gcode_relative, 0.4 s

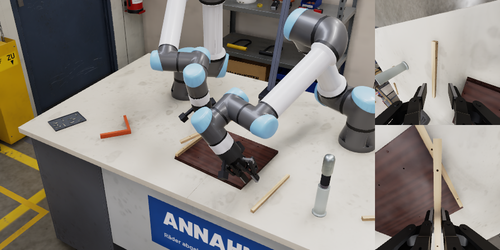R 411 -92 107, -32 2 -95, -57 -80 18, 12. L 588 177 86, -26 52 -81, -8 -85 -52, 42. Camera 1658 631 1026, -71 -46 -54, -54 84 -2

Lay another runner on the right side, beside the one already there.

T1 G91 G1 X5.2 Y9.4 Z-12.1 A1.0 B-8.5 C13.9 S0.0
T2 G91 G1 X9.8 Y9.8 Z-14.0 A5.1 B0.8 C-1.2 S41.7
